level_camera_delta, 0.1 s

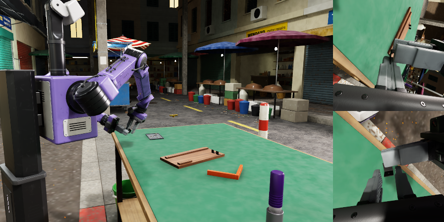R -206 325 1415, -43 89 13, -84 -45 30, 28. L -230 335 1389, 85 45 -26, 43 -89 -14, 1. Base. Camera 1203, 0 15 99, 100 0 0

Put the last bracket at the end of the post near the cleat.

R499502500500500500500 L500500500500500500499 B500500500
